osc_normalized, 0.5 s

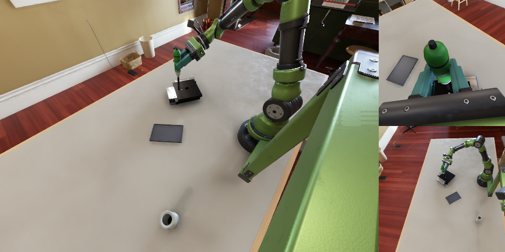R 455 23 209, 41 75 -52, 88 -47 2, 31. Camera 28 444 537, 38 -45 -81, -76 -65 0

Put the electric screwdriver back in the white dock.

[-0.030, 0.039, 0.115, 0.003, 0.004, 0.022, 0.99]
